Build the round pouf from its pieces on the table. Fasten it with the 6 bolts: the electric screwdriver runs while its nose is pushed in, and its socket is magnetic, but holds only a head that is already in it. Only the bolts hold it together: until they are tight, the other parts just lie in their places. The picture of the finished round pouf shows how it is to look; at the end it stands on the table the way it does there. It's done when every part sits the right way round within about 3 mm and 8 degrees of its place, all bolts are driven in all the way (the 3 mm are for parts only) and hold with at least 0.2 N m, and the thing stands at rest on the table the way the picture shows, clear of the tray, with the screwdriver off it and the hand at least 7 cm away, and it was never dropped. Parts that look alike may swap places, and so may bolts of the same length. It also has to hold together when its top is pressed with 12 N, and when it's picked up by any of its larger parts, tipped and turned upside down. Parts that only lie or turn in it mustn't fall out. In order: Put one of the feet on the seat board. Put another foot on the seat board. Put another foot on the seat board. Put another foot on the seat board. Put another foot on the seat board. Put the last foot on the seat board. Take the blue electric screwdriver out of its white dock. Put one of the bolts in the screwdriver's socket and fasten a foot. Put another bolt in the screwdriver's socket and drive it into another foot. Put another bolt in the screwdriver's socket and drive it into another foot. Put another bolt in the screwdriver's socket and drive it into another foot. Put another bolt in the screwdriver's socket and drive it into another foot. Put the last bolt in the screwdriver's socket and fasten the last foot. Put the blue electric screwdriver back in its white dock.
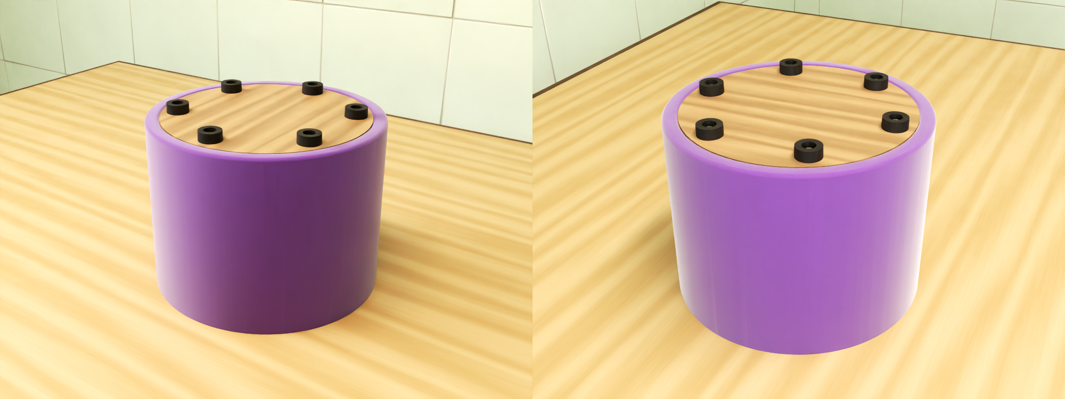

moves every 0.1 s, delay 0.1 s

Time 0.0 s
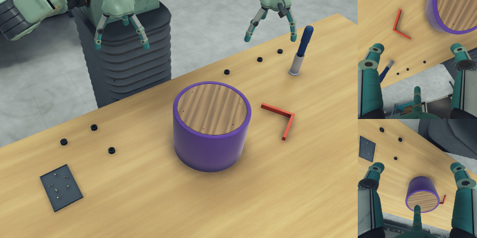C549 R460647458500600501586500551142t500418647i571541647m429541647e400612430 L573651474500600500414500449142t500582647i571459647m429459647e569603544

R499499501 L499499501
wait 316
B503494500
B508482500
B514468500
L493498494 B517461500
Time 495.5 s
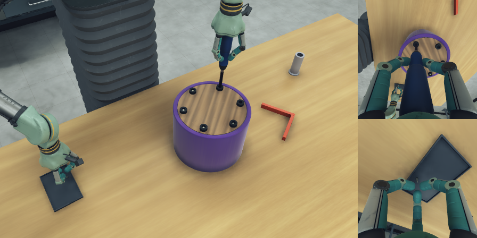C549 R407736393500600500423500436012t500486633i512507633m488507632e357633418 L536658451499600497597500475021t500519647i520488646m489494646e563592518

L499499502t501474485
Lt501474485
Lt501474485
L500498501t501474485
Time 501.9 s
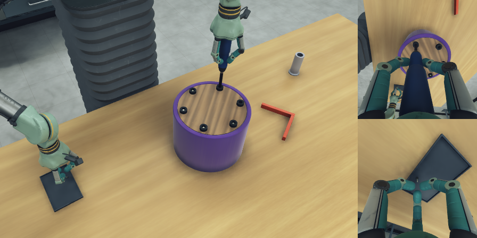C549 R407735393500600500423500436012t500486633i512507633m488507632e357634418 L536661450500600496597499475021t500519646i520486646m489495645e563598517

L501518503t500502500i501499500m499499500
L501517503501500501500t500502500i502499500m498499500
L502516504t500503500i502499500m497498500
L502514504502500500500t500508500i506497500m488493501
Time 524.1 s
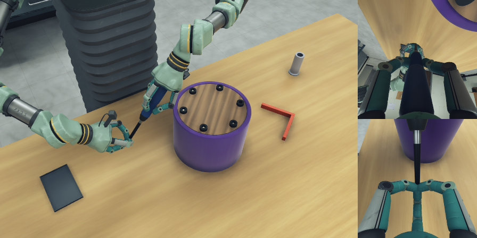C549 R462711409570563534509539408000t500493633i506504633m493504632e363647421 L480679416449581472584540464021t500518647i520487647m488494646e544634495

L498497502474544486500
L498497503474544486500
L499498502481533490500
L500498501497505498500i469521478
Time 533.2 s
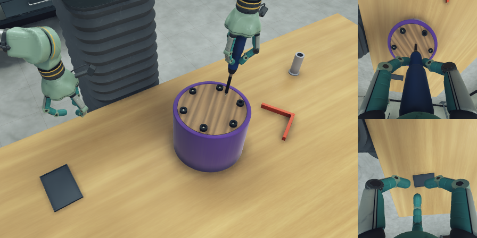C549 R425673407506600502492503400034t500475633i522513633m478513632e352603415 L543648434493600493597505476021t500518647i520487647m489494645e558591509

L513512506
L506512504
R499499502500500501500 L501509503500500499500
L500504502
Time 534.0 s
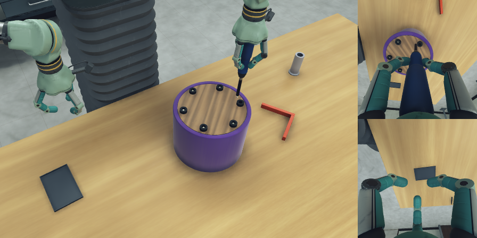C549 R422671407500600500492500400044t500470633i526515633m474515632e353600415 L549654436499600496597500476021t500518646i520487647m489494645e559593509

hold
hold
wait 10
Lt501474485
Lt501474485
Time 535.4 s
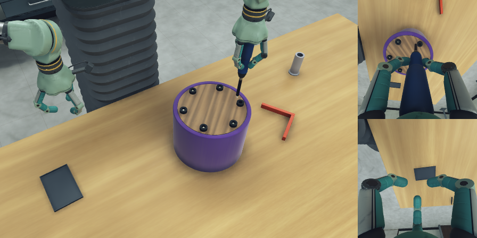C549 R422671407500600500492500400044t500470633i526515633m474515632e353600415 L549654436499600496597500476021t500518646i520487647m489494645e559593509

Lt501475485
Lt501475485
Lt501475485
Lt501474485
L500498500t501475485
L503498497t501475485
L505499494t501475485
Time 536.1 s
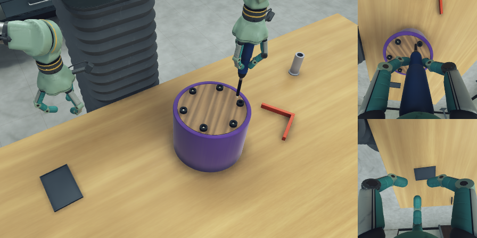C549 R422671407500600500492500400044t500470633i526515633m474515632e353600415 L549654436499600496597500476021t500518646i520487647m489494645e559593509

L507500491t501475485
L506502493t501475485
L504503496t501475485
L501503499t501475485
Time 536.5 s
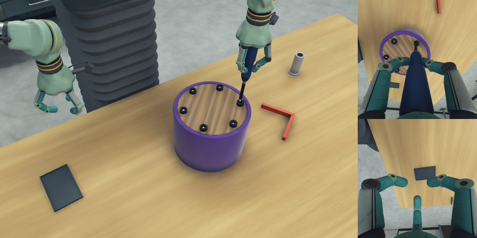C549 R422671407500600500492500400044t500470633i526515633m474515632e353600415 L552655433499600496597500476021t500518646i520487647m489494645e557594506

Lt501475485
L499498502t501475485
Lt501475485
Lt501475485
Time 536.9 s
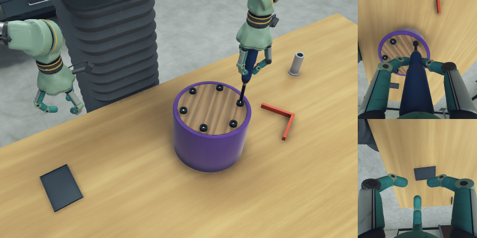C549 R422671407500600500492500400044t500470633i526515633m474515632e353600415 L552656433499600496597500476021t500518646i520487647m489494645e557595506

Lt501475485
Lt501475485
Lt501475485m527512481
Lt501475485
Lt501475485
Lt501475485
Lt501475485
Lt501475485
L500500502t501475485
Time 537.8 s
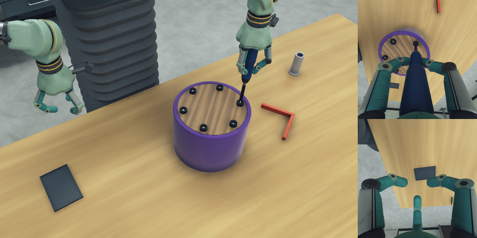C549 R422671407500600500492500400044t500470633i526515633m474515632e353600415 L552656433499600496597500476021t500518646i520487647m489494645e557595506

L500503502t501475485
L500504502t501475485m526513481
Lt501475485
Lt501475485
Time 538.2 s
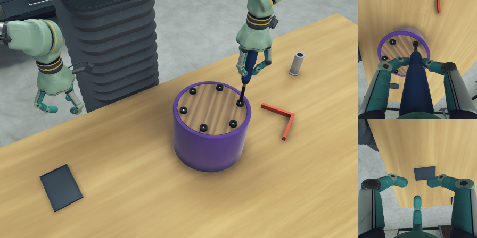C549 R422671407500600500492500400044t500470633i526515633m474515632e353600415 L552657433499600496597500476021t500518646i520487647m489494645e557595506

Lt501475485m526512481
Lt501475485
Lt501475485
Lt501475485
Lt501475485
Lt501475485
Lt501475485
Lt501475485i469522476
Lt501475485
L499498502500500499500t501475485
L499498501t501475485
L500498501t501475485
L500499501t501475485
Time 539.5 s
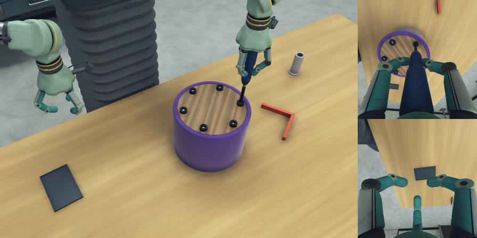C549 R422671407500600500492500400044t500470633i526515633m474515632e353600415 L552658433500600496597499476021t500518646i520487647m489494645e557596506

Lt501475485
L500500502t501475485
L500500502t501475485
Lt501475485
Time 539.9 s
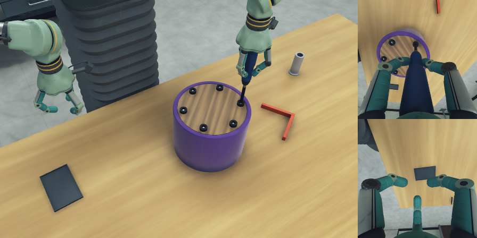C549 R422671407500600500492500400044t500470633i526515633m474515632e353600415 L552658432500600496597499476021t500518646i520487647m489494645e557596506

Lt501475485
Lt501475485
Lt501475485
Lt501475485
Lt501475485
Lt501475485
Lt501475485
Lt501475485
Lt501475485
Lt501475485
Lt501475485
L500499503t501475485
L500499504t501475485
L499499504t501475485
L498499504t501475485
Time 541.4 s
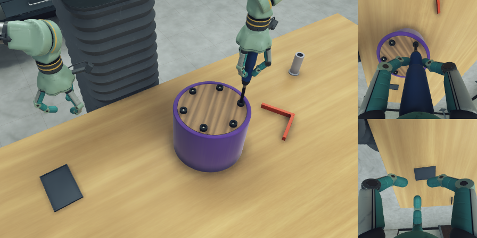C549 R422671407500600500492500400044t500470633i526515633m474515632e353600415 L552658433500600496597499476021t500518646i520487647m489494645e557596506

L497499502t501475485m525512482
L497499500t501475485
L497499499t501475485
L499499498t501475485
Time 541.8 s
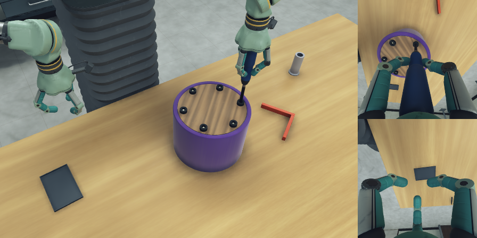C549 R422671407500600500492500400044t500470633i526515633m474515632e353600415 L551658433500600496597499476021t500518646i520487647m489494645e557596506

L501499499t501475485
L503499501t501475485
L503498503t501475485
L501498505t501475485
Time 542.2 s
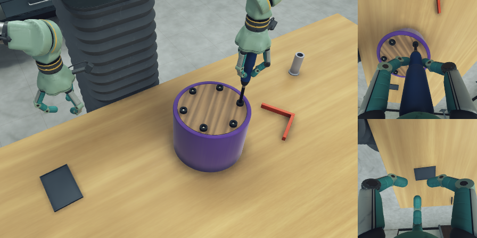C549 R422671407500600500492500400044t500470633i526515633m474515632e353600415 L552658432500600497597499476021t500518646i521487647m489494645e557596505

L499499505t501475485i469523476
L497499504t501475485
L497499502t501475485
L498499500t501475485i468523475
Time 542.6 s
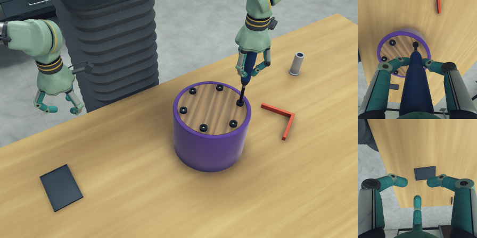C549 R422671407500600500492500400044t500470633i526515633m474515632e353600415 L552658433500600496597499476021t500518646i520487647m488494645e557596506

L499499499t501475485
L501499499t501475485i469523476
L502499500t501475485
L503499502t501475485
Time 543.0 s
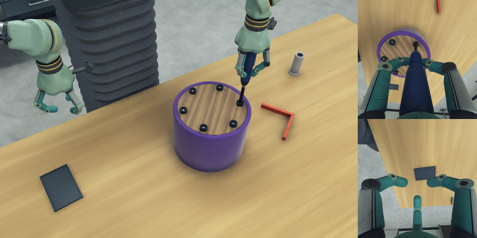C549 R422671407500600500492500400044t500470633i526515633m474515632e353600415 L551658432500600496597499476021t500518646i520487647m489494645e557596506

L502499503t501475485
L500499504t501475485
Lt501475485
L498499502t501475485
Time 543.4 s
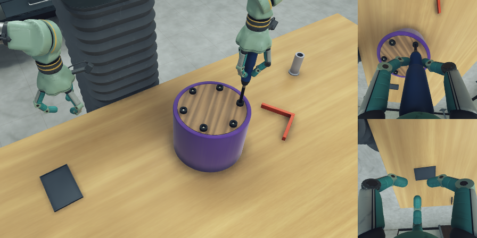C549 R422671407500600500492500400044t500470633i526515633m474515632e353600415 L552658433499600496597500476021t500518646i520487647m489494645e557596506

L499499501t501475485
L500499500t501475485
L501498500t501475485
L501498501t501475485
